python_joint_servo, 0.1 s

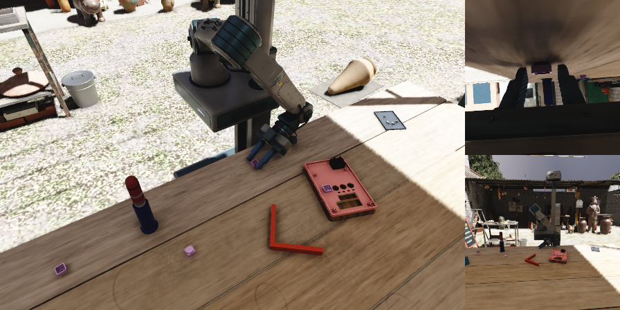R joints -71 68 44 121 -93 97 -1, 112 393 18, 83 8 -55, -9 100 0, 37. Torso joints 499. Base. Camera 514 927 688, -37 -62 -69, -85 53 -2
arm.servo_j([-1.233, 1.180, 0.773, 2.120, -1.631, 1.692, -0.017])
arm.gripper.move(0.037)
torso.move(0.499)
base.move(0.000, 0.000, 0.000)

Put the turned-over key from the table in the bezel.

arm.servo_j([-1.192, 1.155, 0.804, 2.141, -1.627, 1.648, -0.039])
base.move(0.000, 0.000, 0.001)
